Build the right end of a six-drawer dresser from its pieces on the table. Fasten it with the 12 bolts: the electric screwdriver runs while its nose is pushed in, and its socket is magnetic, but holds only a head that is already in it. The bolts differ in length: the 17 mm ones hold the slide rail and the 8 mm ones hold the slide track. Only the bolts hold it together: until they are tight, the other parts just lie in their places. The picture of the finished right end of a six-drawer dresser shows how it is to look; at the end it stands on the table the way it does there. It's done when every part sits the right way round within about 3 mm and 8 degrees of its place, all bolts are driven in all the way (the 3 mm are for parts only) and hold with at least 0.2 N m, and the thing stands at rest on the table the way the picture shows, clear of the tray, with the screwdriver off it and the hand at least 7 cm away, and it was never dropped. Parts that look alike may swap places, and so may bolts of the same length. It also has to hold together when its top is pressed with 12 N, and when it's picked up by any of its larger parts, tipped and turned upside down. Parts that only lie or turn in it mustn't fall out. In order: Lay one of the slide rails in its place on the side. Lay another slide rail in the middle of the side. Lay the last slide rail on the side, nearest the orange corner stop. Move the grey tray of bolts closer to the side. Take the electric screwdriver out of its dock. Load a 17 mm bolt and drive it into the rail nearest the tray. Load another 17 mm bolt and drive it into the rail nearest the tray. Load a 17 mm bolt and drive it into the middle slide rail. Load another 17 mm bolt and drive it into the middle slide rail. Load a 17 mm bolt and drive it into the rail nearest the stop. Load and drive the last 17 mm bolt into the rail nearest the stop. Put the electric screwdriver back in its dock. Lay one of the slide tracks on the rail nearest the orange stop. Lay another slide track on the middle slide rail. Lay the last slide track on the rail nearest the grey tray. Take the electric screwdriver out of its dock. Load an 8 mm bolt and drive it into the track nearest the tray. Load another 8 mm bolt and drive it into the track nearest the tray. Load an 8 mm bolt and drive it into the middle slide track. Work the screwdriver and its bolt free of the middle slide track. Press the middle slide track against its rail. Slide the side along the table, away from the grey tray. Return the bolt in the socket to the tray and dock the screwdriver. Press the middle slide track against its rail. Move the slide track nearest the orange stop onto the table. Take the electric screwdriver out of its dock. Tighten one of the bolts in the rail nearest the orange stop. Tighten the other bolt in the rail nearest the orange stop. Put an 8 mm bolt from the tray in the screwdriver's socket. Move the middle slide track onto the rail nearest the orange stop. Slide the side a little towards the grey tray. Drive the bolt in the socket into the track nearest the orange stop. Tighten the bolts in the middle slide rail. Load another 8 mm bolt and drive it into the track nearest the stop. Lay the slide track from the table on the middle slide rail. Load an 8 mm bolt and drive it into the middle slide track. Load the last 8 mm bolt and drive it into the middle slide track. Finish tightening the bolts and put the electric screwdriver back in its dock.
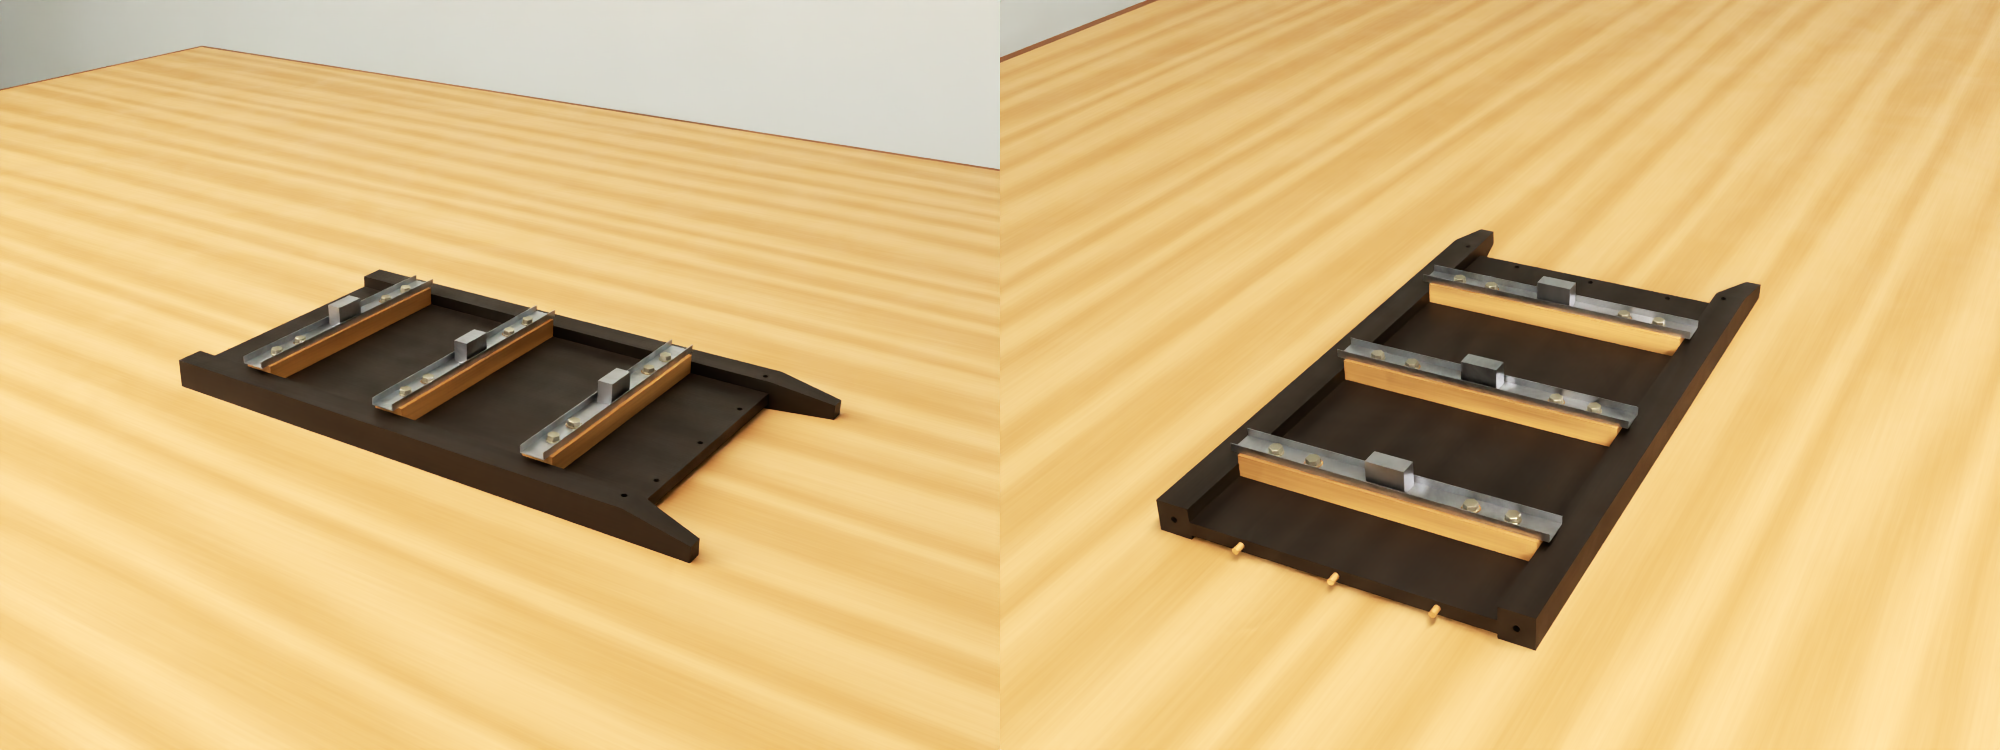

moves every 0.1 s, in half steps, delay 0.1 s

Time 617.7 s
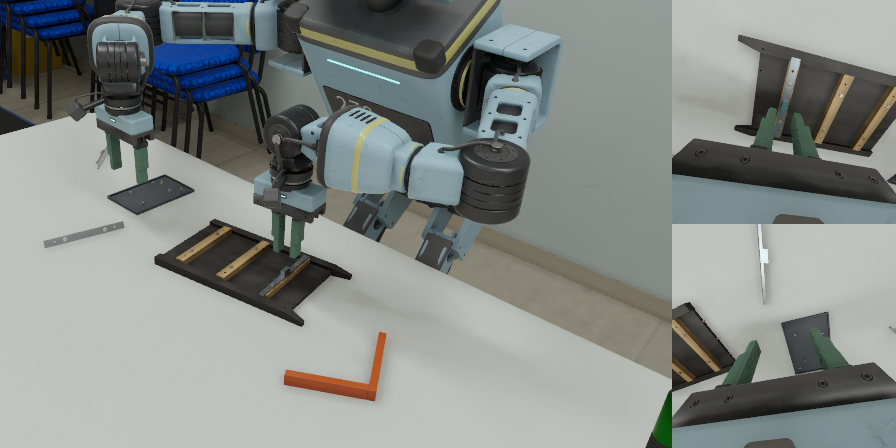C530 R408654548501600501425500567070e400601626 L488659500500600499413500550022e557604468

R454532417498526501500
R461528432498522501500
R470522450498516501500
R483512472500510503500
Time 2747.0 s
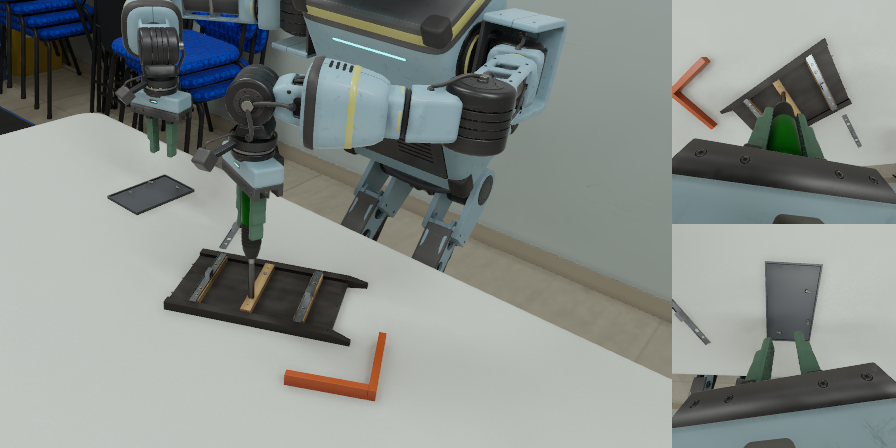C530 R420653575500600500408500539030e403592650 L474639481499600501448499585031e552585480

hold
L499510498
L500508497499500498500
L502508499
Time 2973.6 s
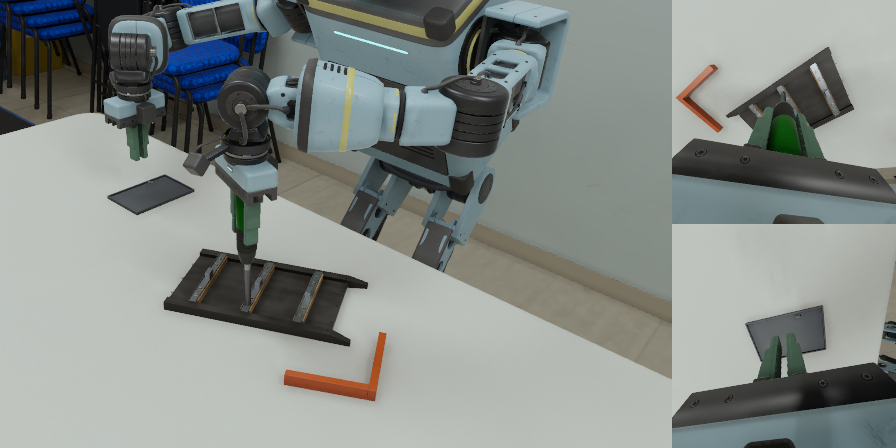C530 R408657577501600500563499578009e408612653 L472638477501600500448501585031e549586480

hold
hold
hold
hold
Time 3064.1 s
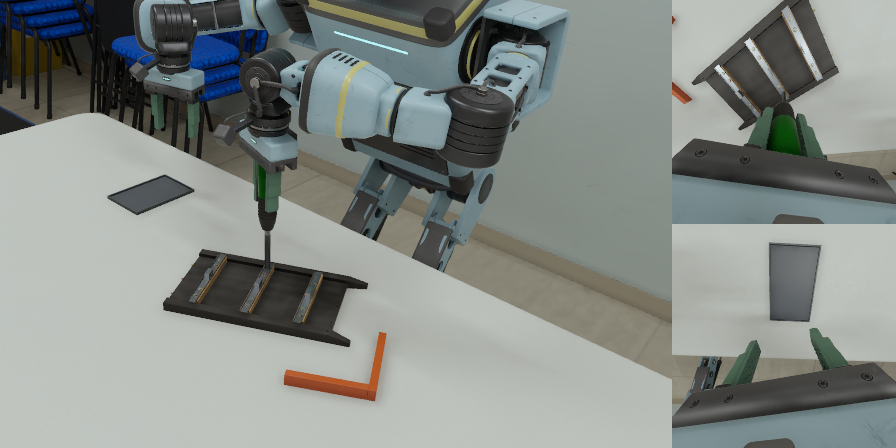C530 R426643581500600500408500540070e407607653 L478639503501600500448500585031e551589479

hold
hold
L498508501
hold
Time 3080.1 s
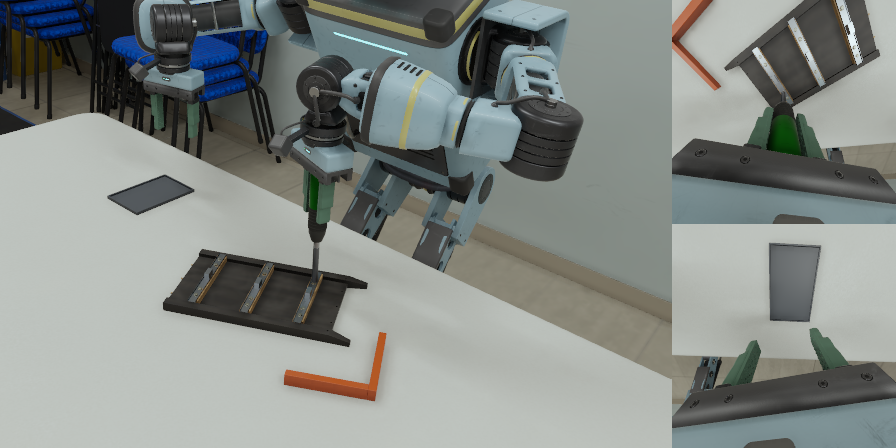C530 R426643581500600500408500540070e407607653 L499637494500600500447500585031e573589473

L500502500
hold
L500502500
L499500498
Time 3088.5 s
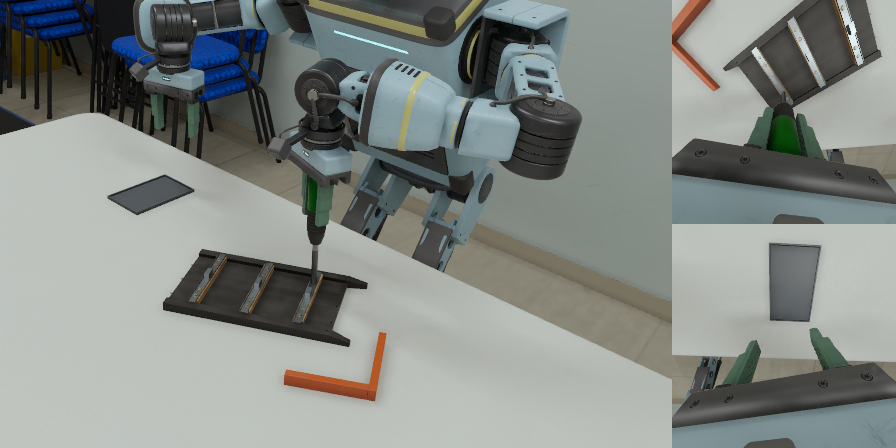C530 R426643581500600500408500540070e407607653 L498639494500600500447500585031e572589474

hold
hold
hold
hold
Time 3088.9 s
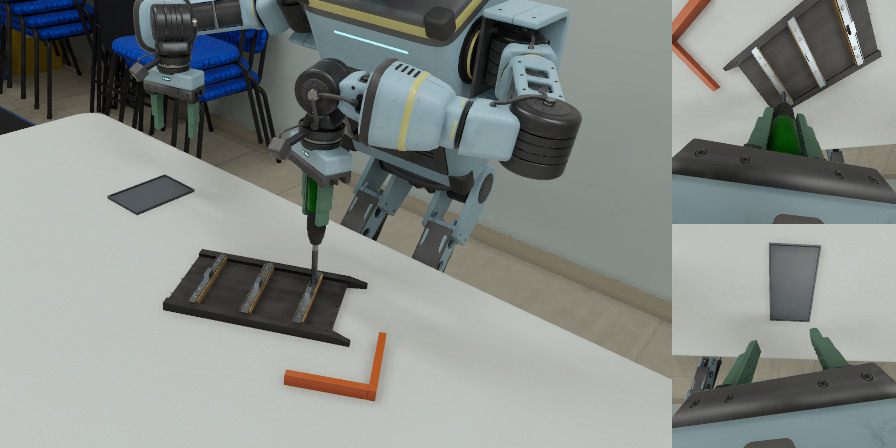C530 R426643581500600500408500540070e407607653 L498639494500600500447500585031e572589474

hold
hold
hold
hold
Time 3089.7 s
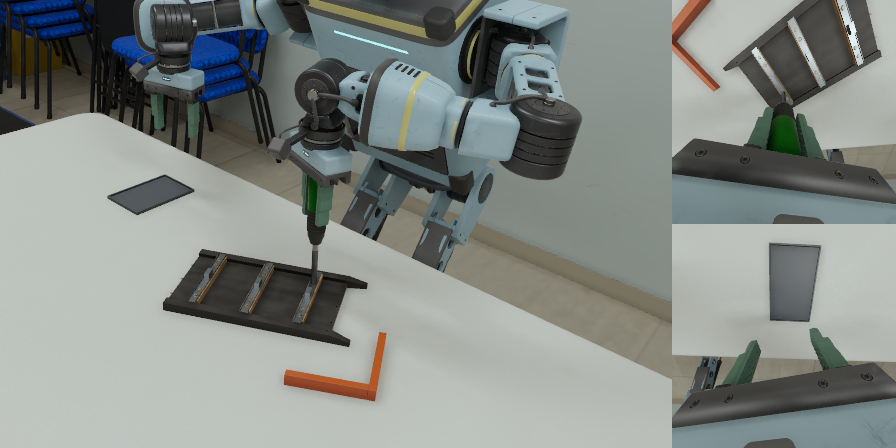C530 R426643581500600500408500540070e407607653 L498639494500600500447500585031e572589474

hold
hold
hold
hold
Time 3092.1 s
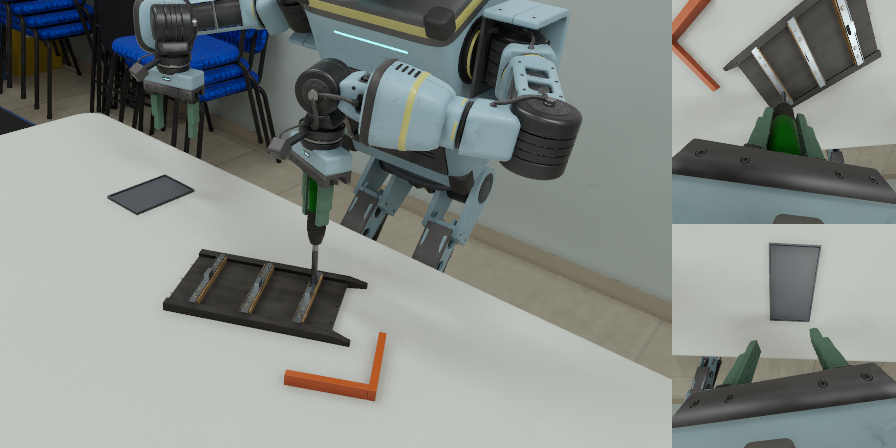C530 R426643581500600500408500540070e407607653 L498639494500600500447500585031e572589474

hold
hold
hold
hold
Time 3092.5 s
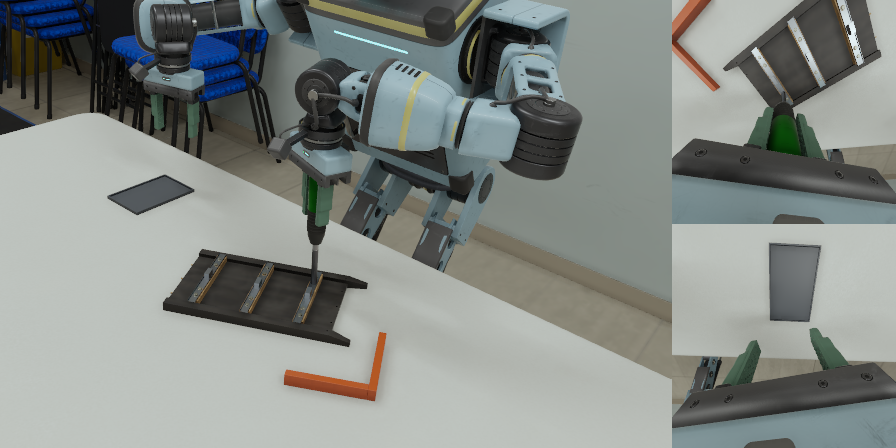C530 R426643581500600500408500540070e407607653 L498639494500600500447500585031e572589474

hold
hold
hold
hold
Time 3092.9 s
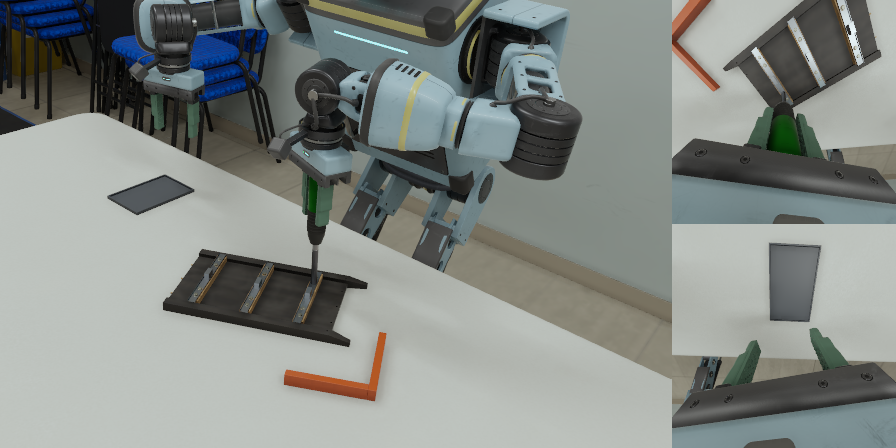C530 R426643581500600500408500540070e407607653 L498639494500600500447500585031e572589474

hold
hold
hold
hold
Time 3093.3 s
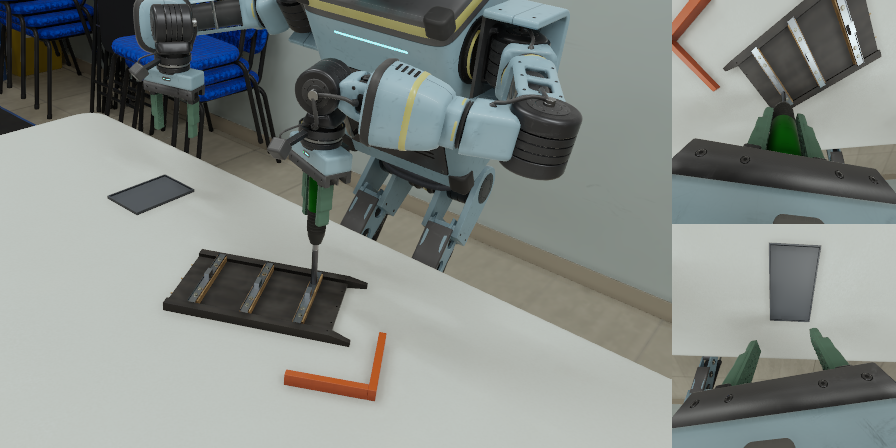C530 R426643581500600500408500540070e407607653 L498639494500600500447500585031e572589474

hold
hold
hold
hold
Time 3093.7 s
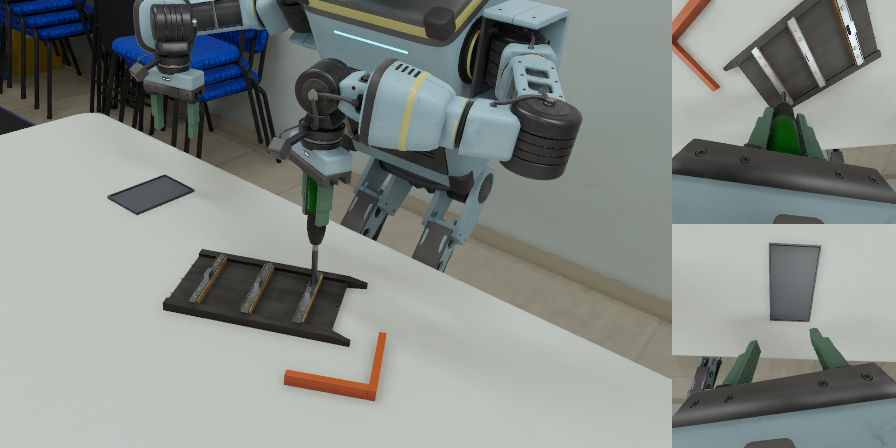C530 R426643581500600500408500540070e407607653 L498639494500600500447500585031e572589474

L501502502
hold
hold
hold
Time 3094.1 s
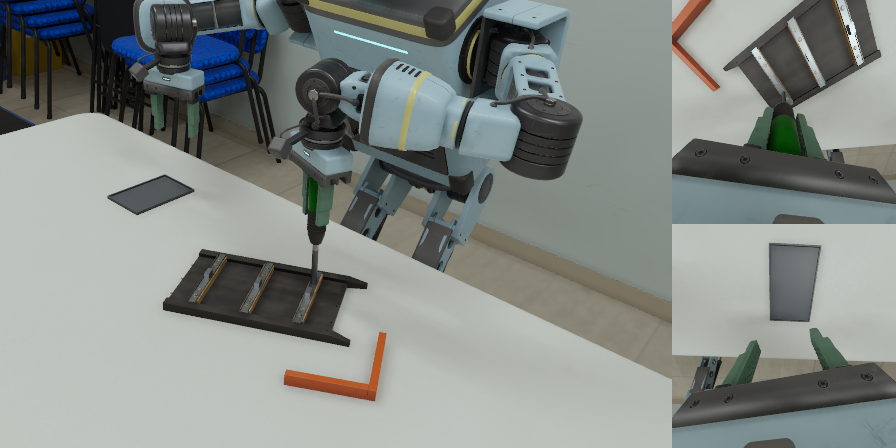C530 R426643581500600500408500540070e407607653 L499639494500600499448500585031e573589474

hold
hold
hold
hold
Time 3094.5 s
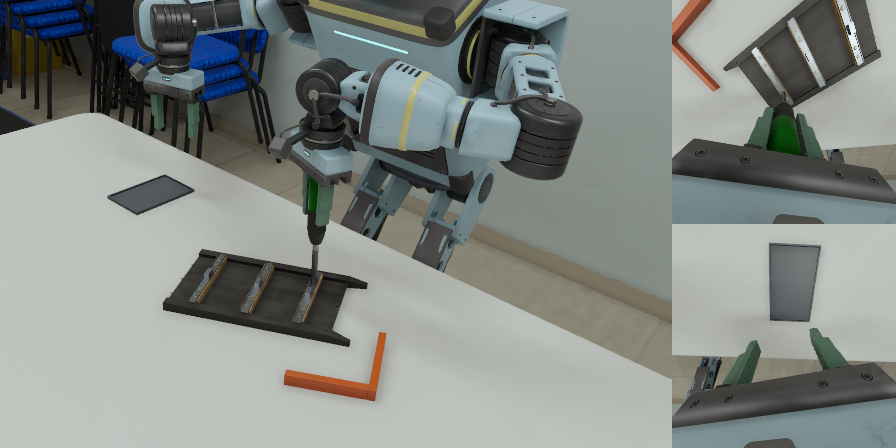C530 R426643581500600500408500540070e407607653 L499639494500600499448500585031e573589474

hold
hold
hold
hold
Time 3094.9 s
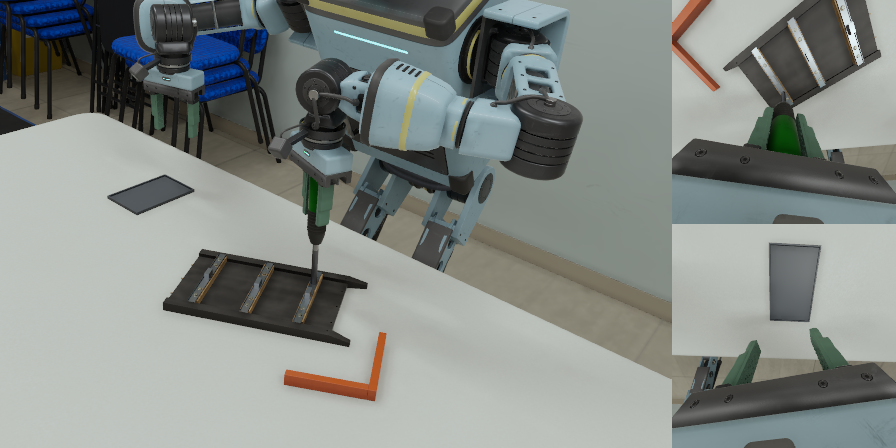C530 R426643581500600500408500540070e407607653 L499639494500600499448500585031e573589474

hold
hold
hold
hold
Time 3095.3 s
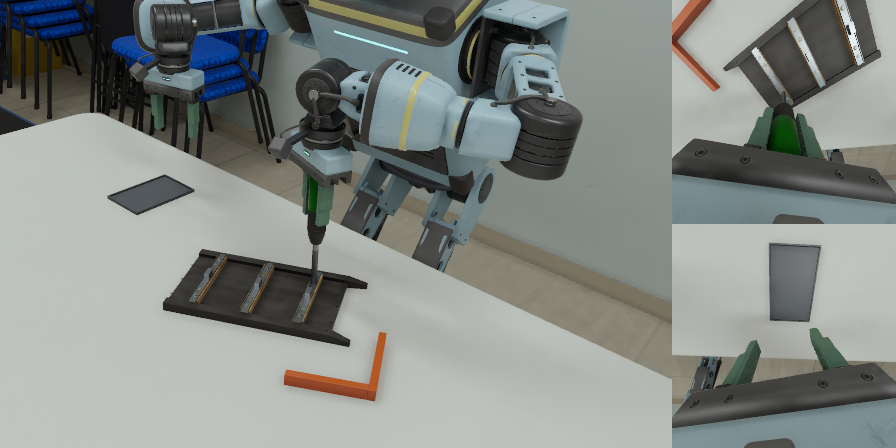C530 R426643581500600500408500540070e407607653 L499639494500600499447500585031e573589474

hold
hold
hold
hold
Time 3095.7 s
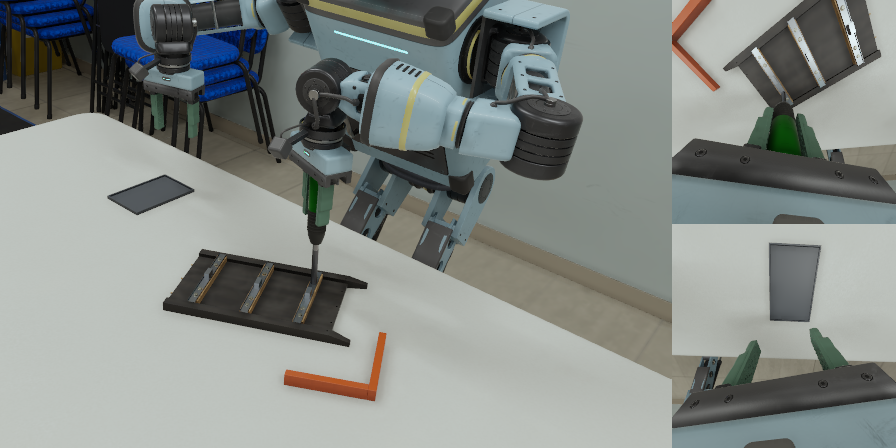C530 R426643581500600500408500540070e407607653 L499639494500600499447500585031e573589474

hold
hold
hold
hold
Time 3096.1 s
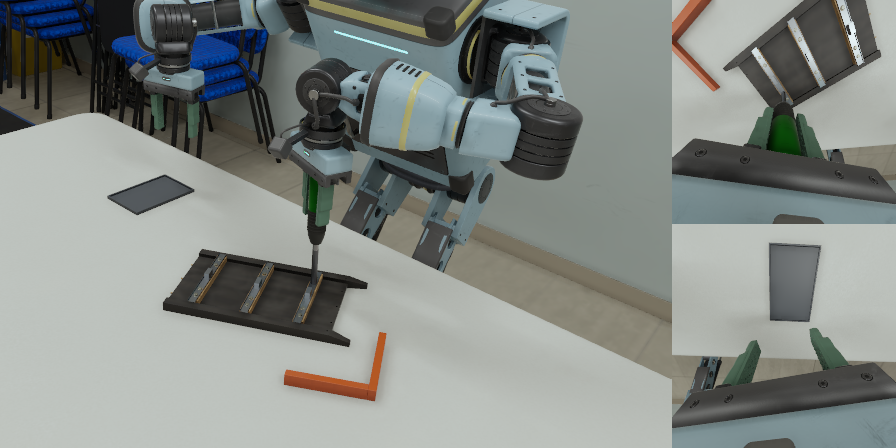C530 R426643581500600500408500540070e407607653 L499639494500600499447500585031e573589474

L500504500
L500506500
L500508500
hold
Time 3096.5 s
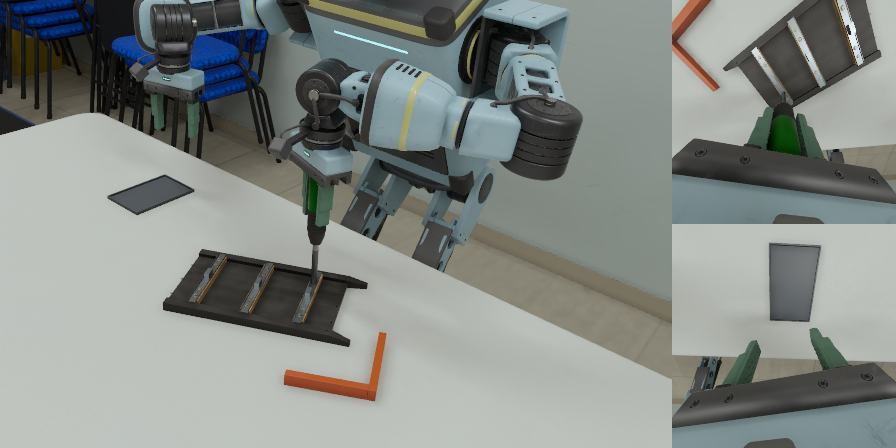C530 R426643581500600500408500540070e407607653 L499639494500600500447500585031e573589474

L500508500
hold
L500508500
hold
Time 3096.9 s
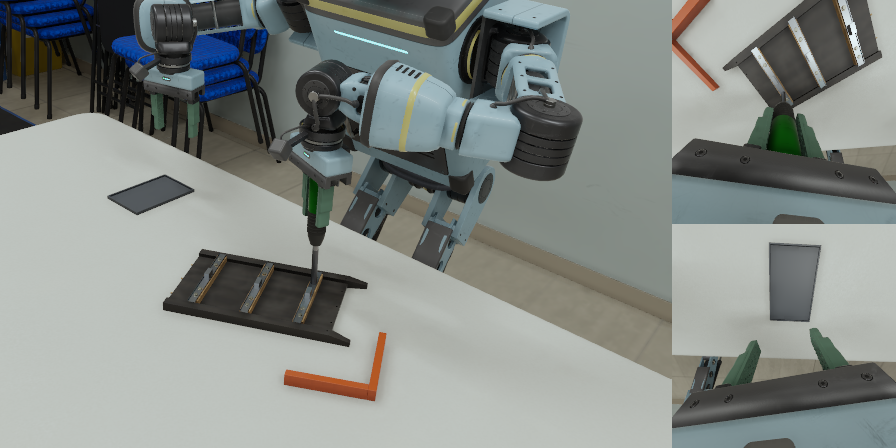C530 R426643581500600500408500540070e407607653 L499639494500600500447500585031e573589474

L500508500
hold
L499508498
hold
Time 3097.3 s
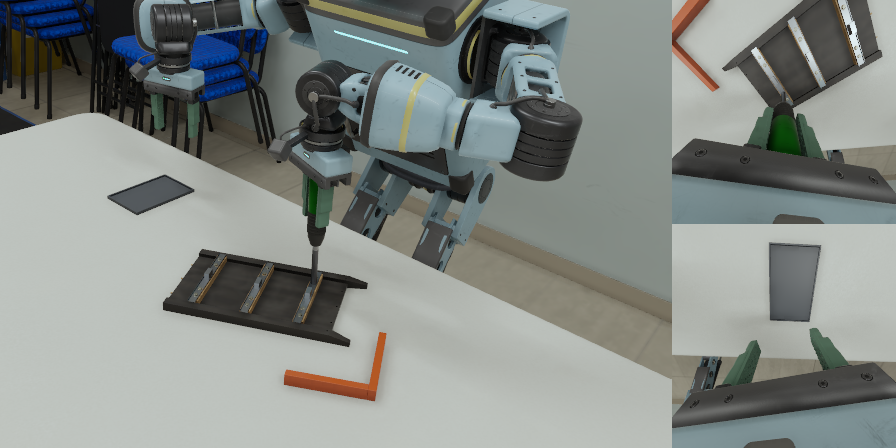C530 R426643581500600500408500540070e407607653 L499639494500600500447500585031e573589474

L500510500
hold
hold
hold
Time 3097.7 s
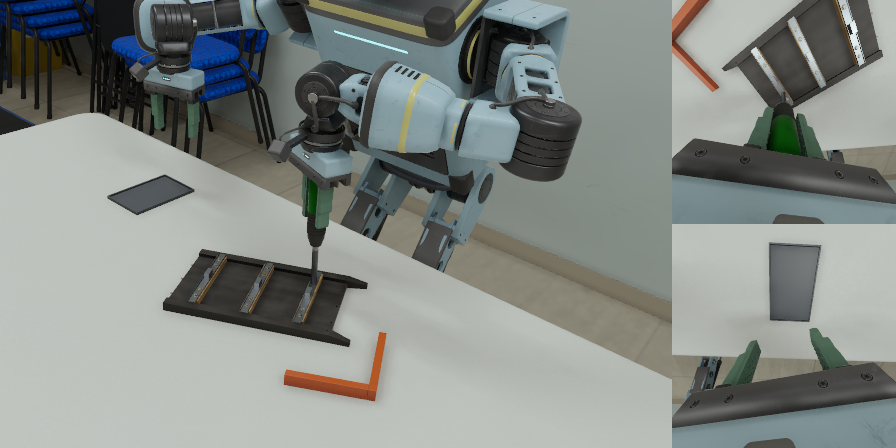C530 R426643581500600500408500540070e407607653 L498640494500600500447500585031e572589474

hold
L500506500
L500504500
L500500500
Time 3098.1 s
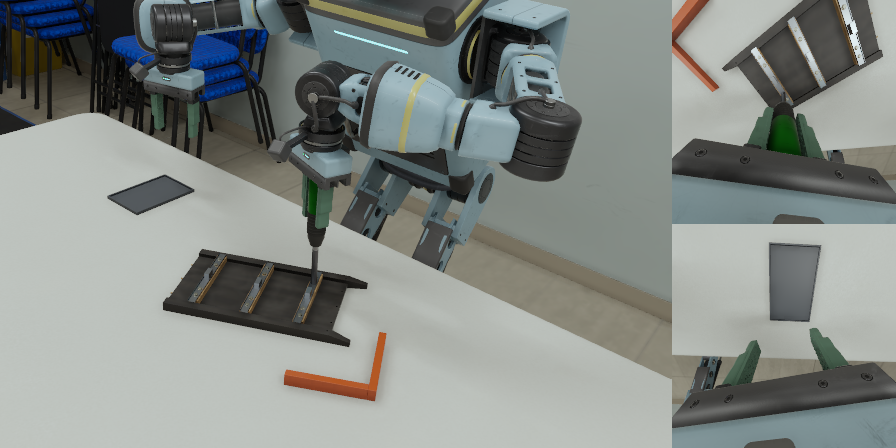C530 R426643581500600500408500540070e407607653 L498639494500600500447500585031e572589474

L499498498
L500498497
hold
hold
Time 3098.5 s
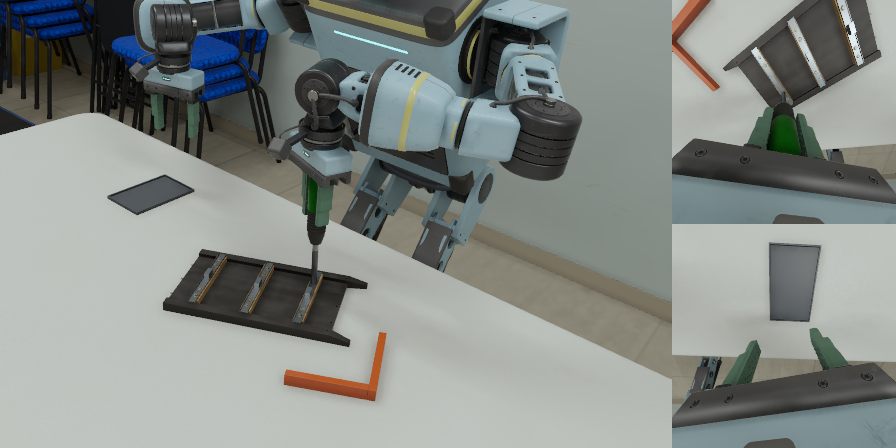C530 R426643581500600500408500540070e407607653 L498639494500600500447500585031e573589474

hold
hold
hold
hold
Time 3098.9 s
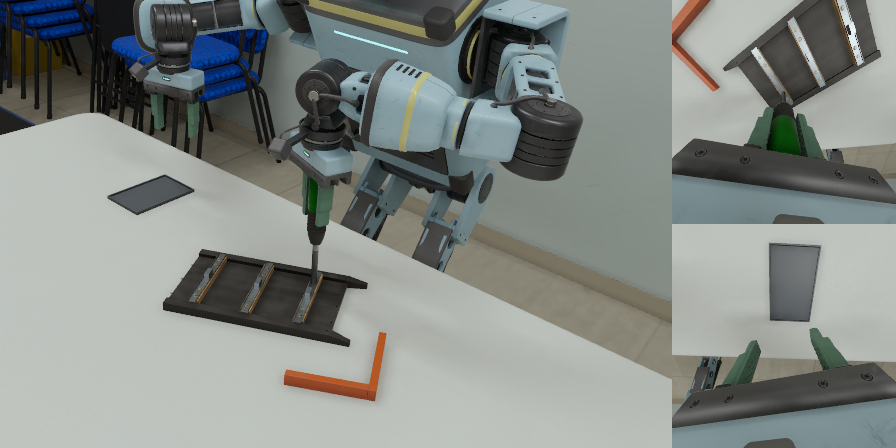C530 R426643581500600500408500540070e407607653 L498639494500600500447500585031e573589474

hold
hold
hold
hold
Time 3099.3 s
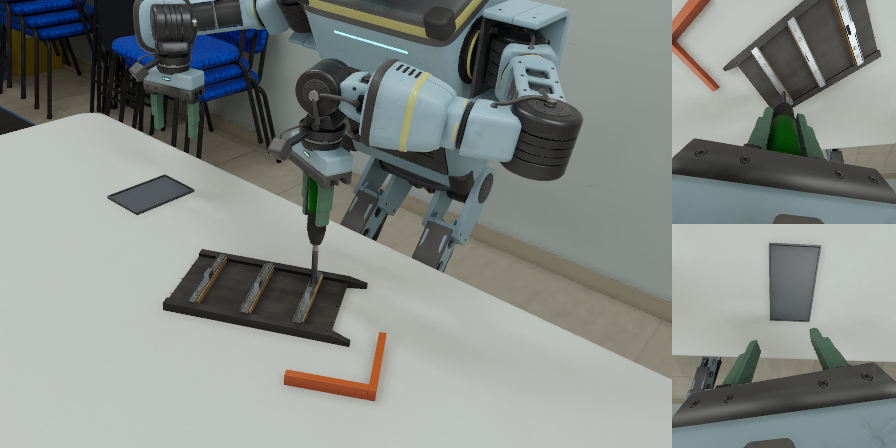C530 R426643581500600500408500540070e407607653 L498639494500600500447500585031e573589474

hold
hold
hold
hold
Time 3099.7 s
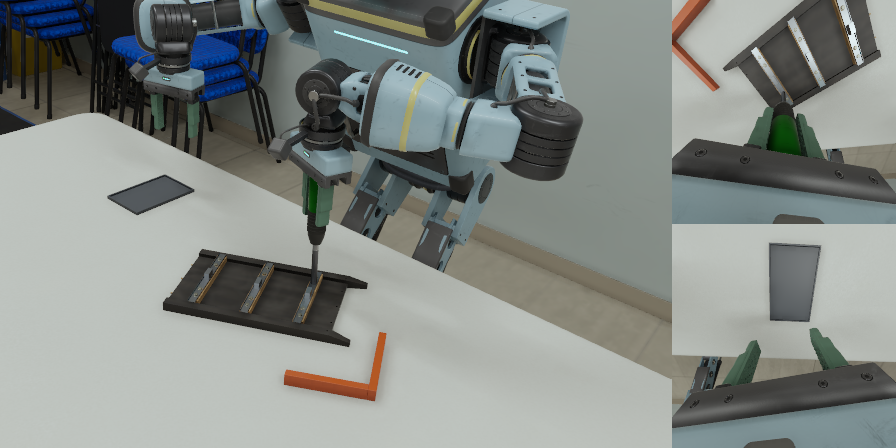C530 R426643581500600500408500540070e407607653 L499639494500600500447500585031e573589474

hold
hold
hold
hold
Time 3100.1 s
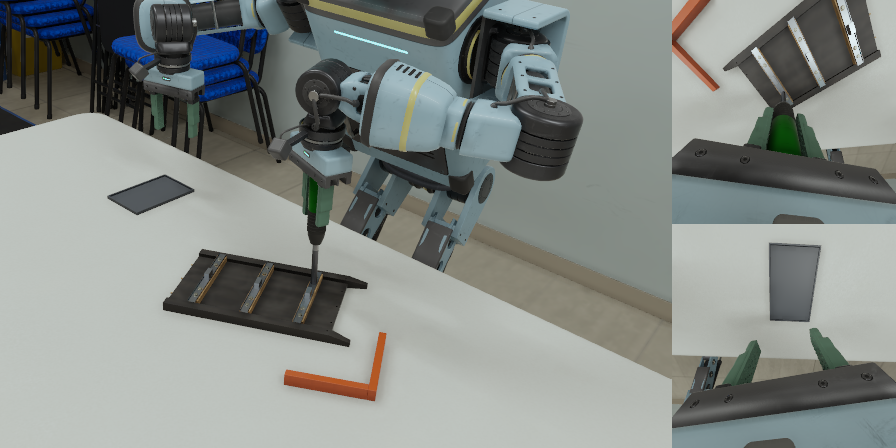C530 R426643581500600500408500540070e407607653 L499639494500600500447500585031e573589474

hold
hold
hold
hold
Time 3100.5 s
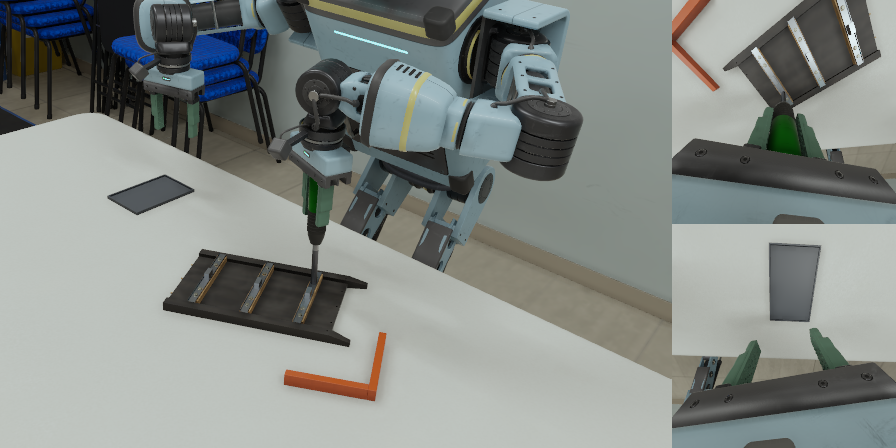C530 R426643581500600500408500540070e407607653 L499639494500600500447500585031e573589474

hold
hold
hold
hold
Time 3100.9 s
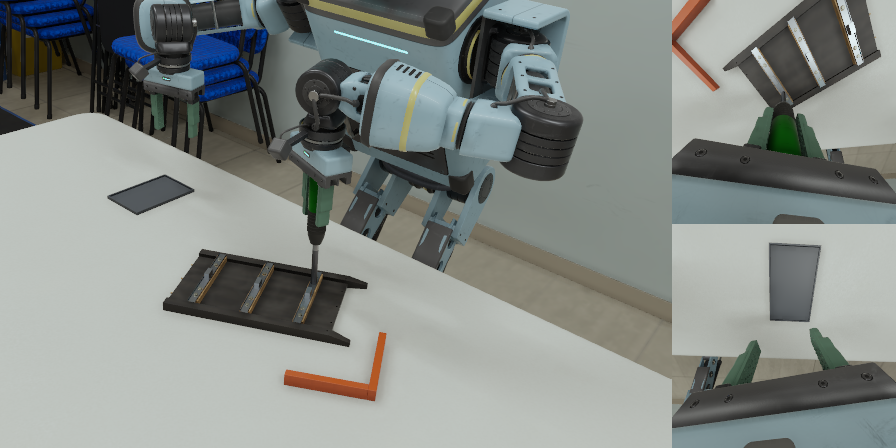C530 R426643581500600500408500540070e407607653 L499639494500600500447500585031e573589474

hold
hold
hold
hold
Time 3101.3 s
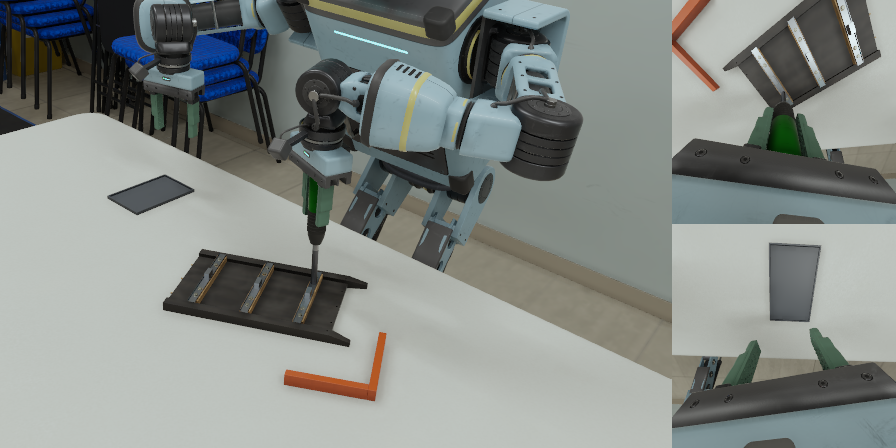C530 R426643581500600500408500540070e407607653 L499639494500600500447500585031e573589474

hold
hold
hold
hold
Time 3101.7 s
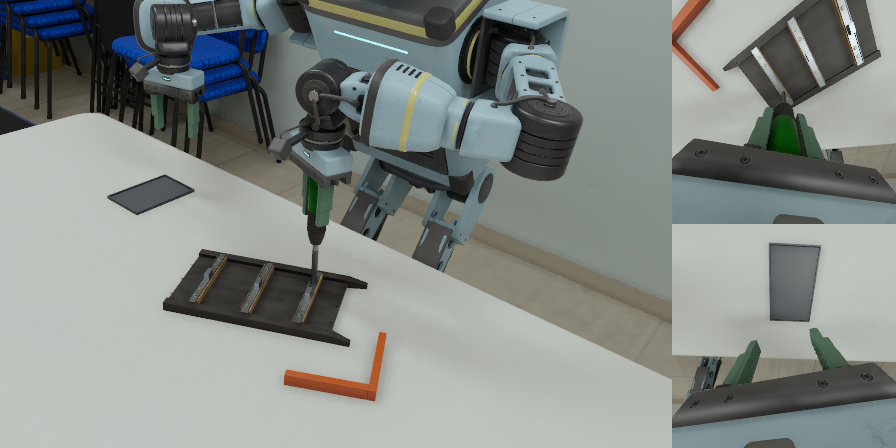C530 R426643581500600500408500540070e407607653 L499639494500600500447500585031e573589474

hold
hold
hold
hold
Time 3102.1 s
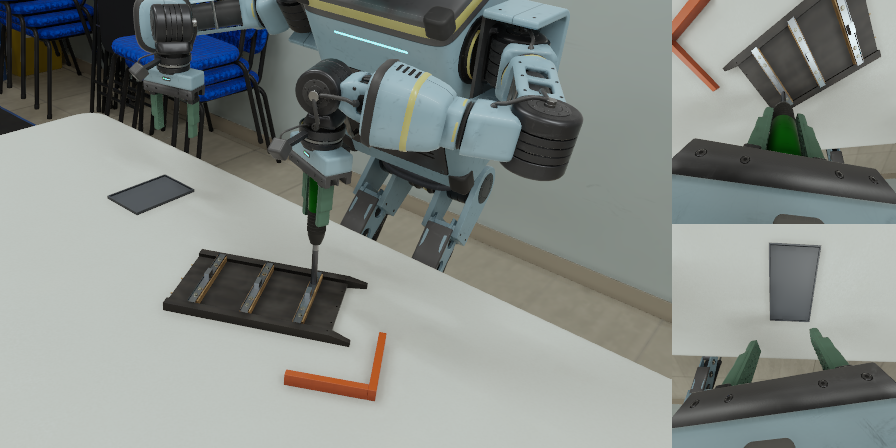C530 R426643581500600500408500540070e407607653 L499639494500600500447500585031e573589474

hold
hold
hold
hold
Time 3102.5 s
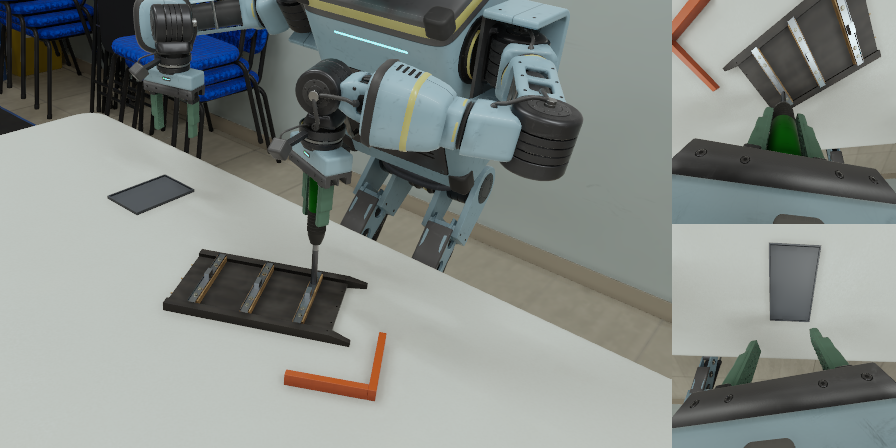C530 R426643581500600500408500540070e407607653 L499639494500600500447500585031e573589474

hold
hold
hold
hold
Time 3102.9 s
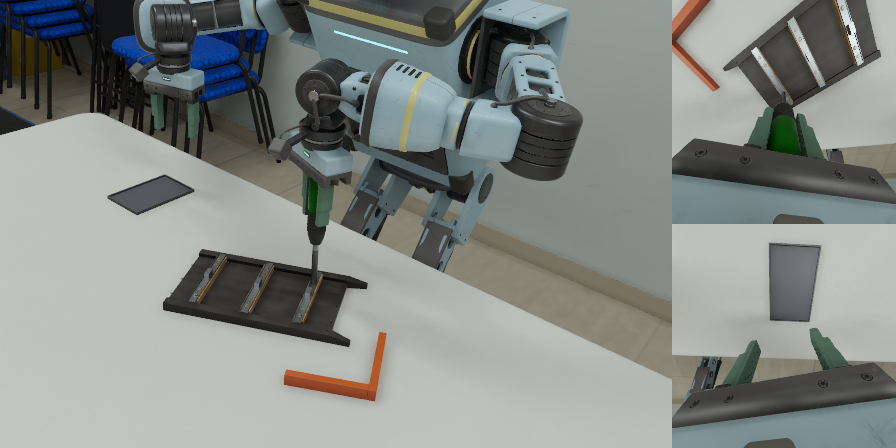C530 R426643581500600500408500540070e407607653 L499639494500600500447500585031e573589474

hold
hold
hold
hold
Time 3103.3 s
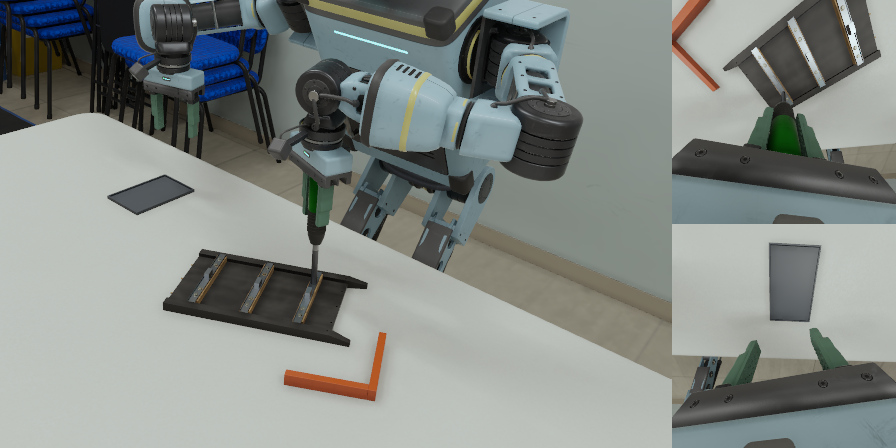C530 R426643581500600500408500540070e407607653 L499639494500600500447500585031e573589474

hold
hold
hold
hold
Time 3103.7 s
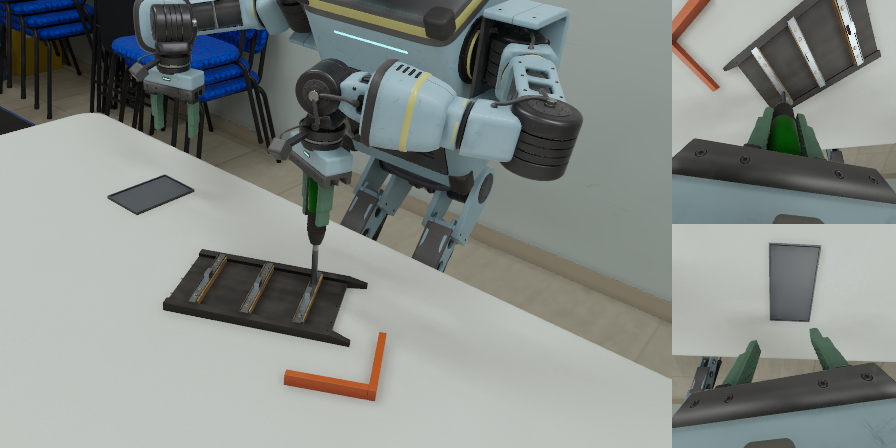C530 R426643581500600500408500540070e407607653 L499639494500600500447500585031e573589474

hold
hold
hold
hold
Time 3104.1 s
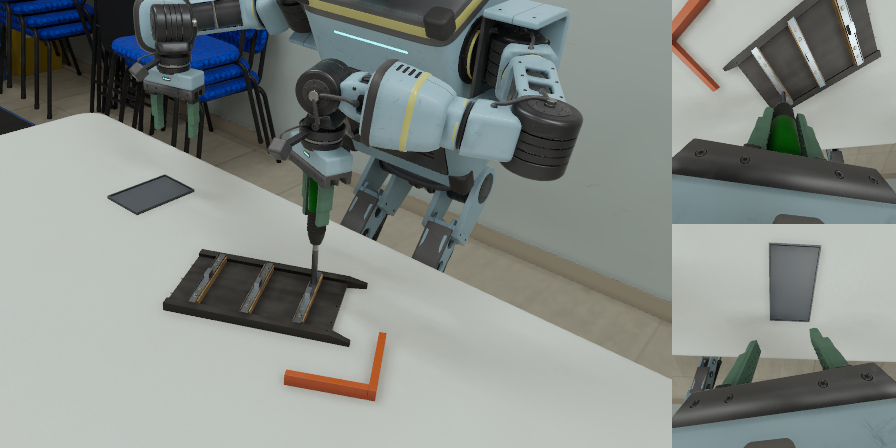C530 R426643581500600500408500540070e407607653 L499639494500600500447500585031e573589474

hold
hold
hold
hold
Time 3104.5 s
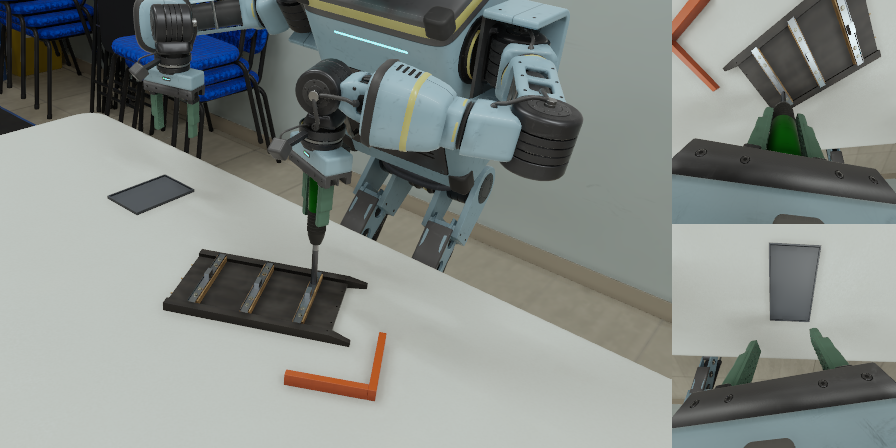C530 R426643581500600500408500540070e407607653 L499639494500600500447500585031e573589474

hold
L500500500
L499498498
L497498492506500498500
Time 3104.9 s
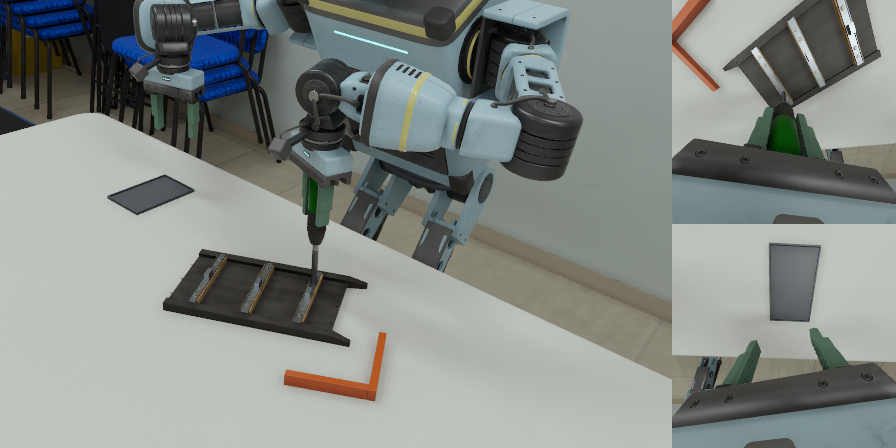C530 R426643581500600500408500540070e407607653 L499639494500600500447500585031e573589474

L495498484515500496500
L496500475522500496500
L495502468528502494500
L493504465531500494500
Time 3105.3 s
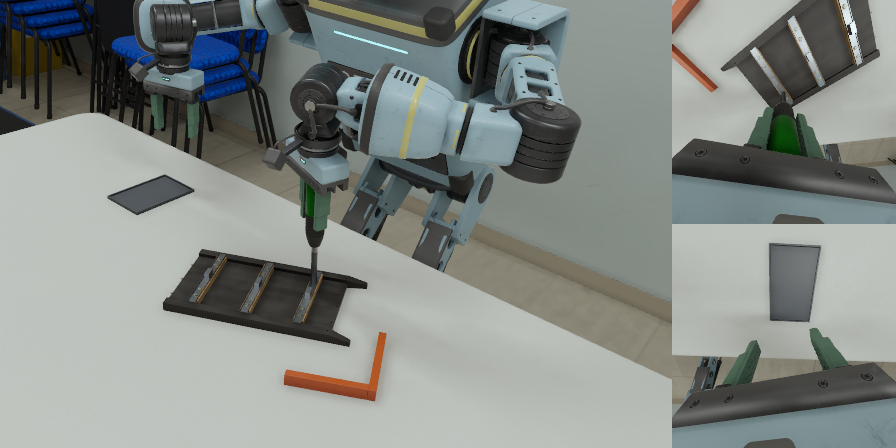C530 R426643581500600500408500540070e407607653 L498639491502599511447492585031e572590474

L493508465531500494500
L494510466531500494500
L494510466528500494500
L495508474521500494500
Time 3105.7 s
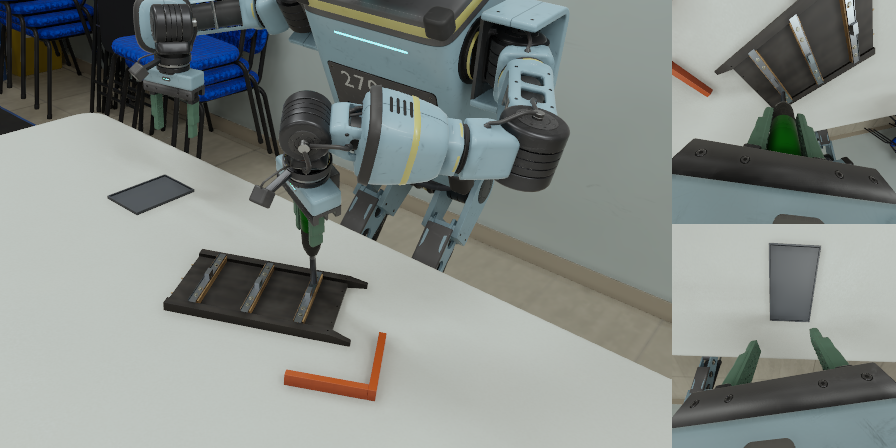C530 R426643581500600500408500540070e407607653 L496640483507594534447475581031e569594474

L495502484515500496500
L498496494509500498500
L500492500
L502484503497500500500
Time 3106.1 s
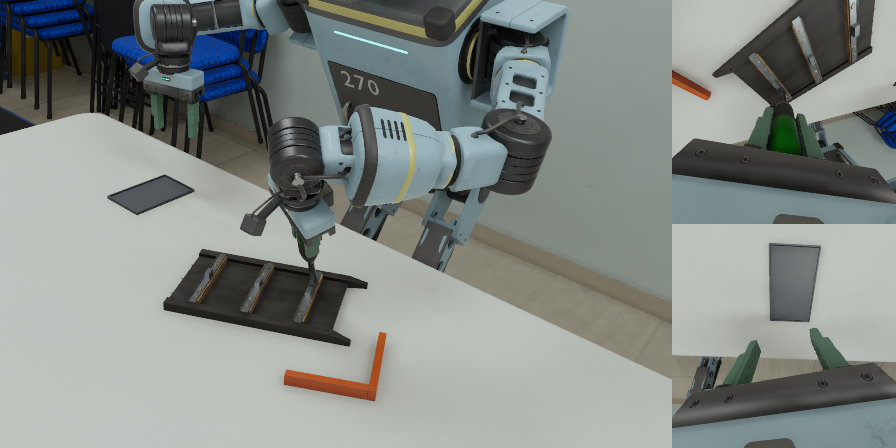C530 R426643581500600500408500540070e407607653 L495641479510588545446466577031e564596476

L504476505496500501500
L500474500488500504500
L497478492478500504500e512474496
L494472489466500506500
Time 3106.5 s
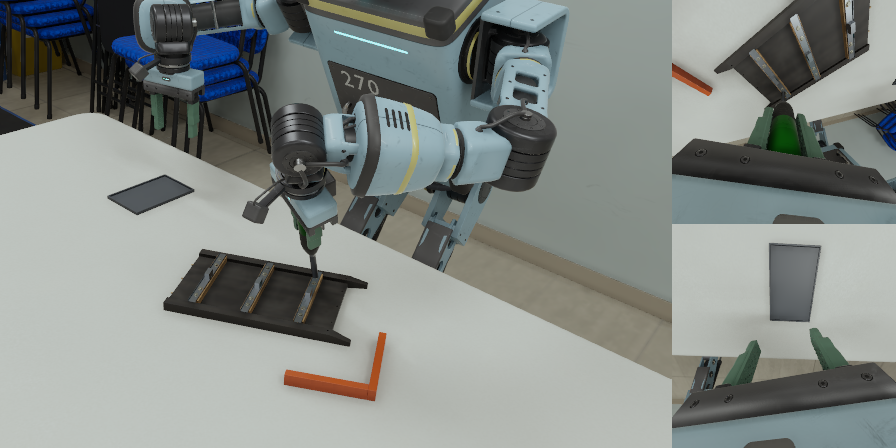C530 R426643581501600500408500540070e407607653 L496638480509591541447469579031e566594475

L493464485456500509500
L492466483453500511500
L492474483459500509500
L495498491474500505500
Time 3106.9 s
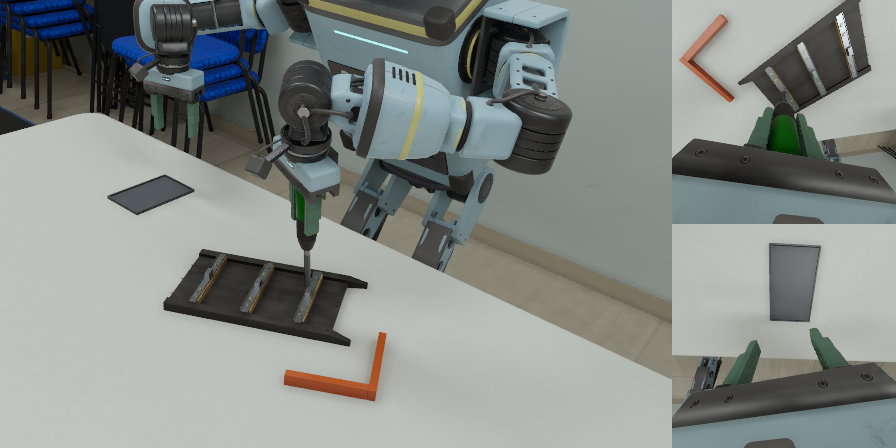C530 R426643581501600500408500540070e407607653 L494631477503599512448491585031e569586474

L498520497488500501500
L500520500
hold
hold
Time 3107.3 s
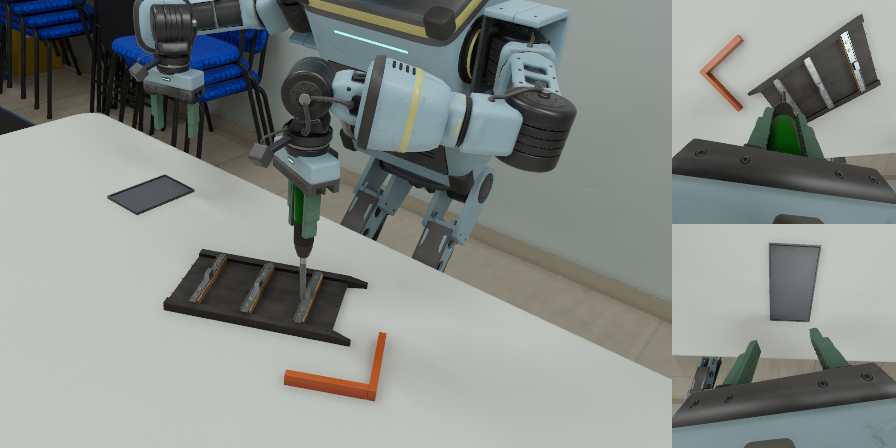C530 R426643581501600500408500540070e407607653 L494633475501600500448500585031e570586474

hold
L500500500
hold
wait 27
L502502503
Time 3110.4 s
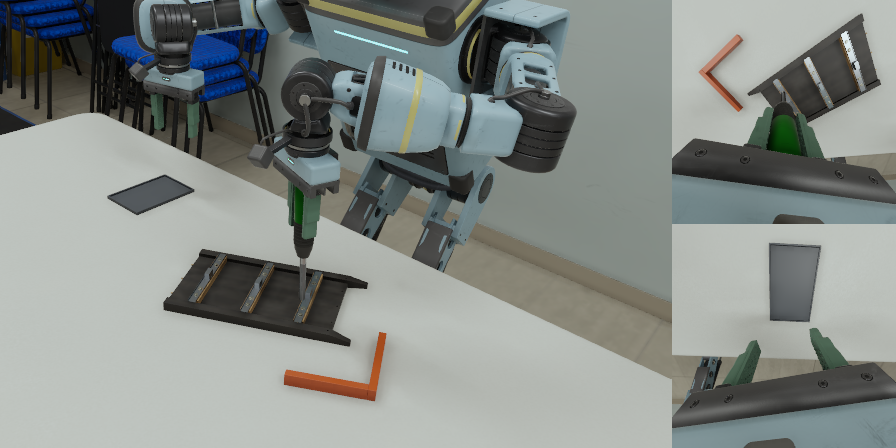C530 R426643581500600500408500540070e407607653 L494633475501600500448500585031e570586474

L505508504e509498498
L507512502
L504512499
L502510499
